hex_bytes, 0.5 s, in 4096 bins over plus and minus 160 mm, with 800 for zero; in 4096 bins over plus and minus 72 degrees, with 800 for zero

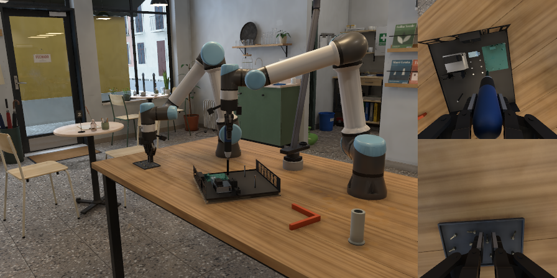R -335 529 1898, 0 100 0, 53 0 -85, 12. L 76 333 1563, -3 100 0, -3 0 100, 32. Camera 567, -1 22 97, 100 3 0

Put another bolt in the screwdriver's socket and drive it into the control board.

800800800800800800DC0A4FA406B87A49817FBFFF
